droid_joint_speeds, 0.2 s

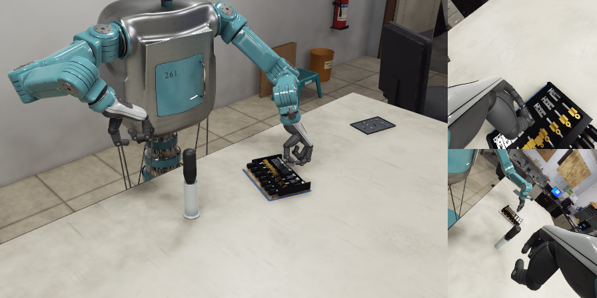R joints 84 70 -55 81 113 -89 -58, 495 -406 268, 0 0 -100, 34 94 0, 7, tips 18 31 107, 18 63 108, 6 44 74. L joints 60 22 -58 87 36 -92 119, 573 107 48, 5 -51 -86, -44 -78 44, 0, tips 18 -38 106, 19 -55 107, 6 -45 63. Torso joints 259. Base. Camera 1410 -925 823, -66 58 -48, 66 75 0

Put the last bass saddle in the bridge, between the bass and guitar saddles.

[0.00, 0.00, 0.00, -0.01, 0.00, 0.00, 0.00, 0.93, 0.000, 0.000, 0.000, 0.000, 0.000, 0.000, 0.000, 0.000, 0.000, -0.04, -0.22, 0.04, -0.23, -0.17, -0.11, 0.56, 1.00, 0.000, 0.000, 0.000, 0.000, 0.000, 0.000, 0.000, 0.000, 0.000, -0.001, 0.000, 0.000, 0.00]
